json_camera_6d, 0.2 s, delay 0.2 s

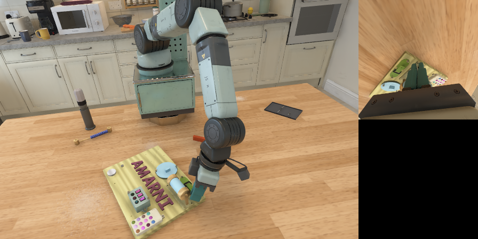R 48 214 625, -26 83 49, -10 48 -87, 6. Camera 575, -7 -84 -54
{"arm": {"position": [0.048, 0.214, 0.625], "rotation": [0.960, 0.276, 0.040, -0.103, 0.483, -0.870], "gripper": 0.006}}

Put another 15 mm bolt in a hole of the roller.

{"arm": {"position": [0.049, 0.223, 0.630], "rotation": [0.960, 0.276, 0.040, -0.103, 0.482, -0.870], "gripper": 0.000}}
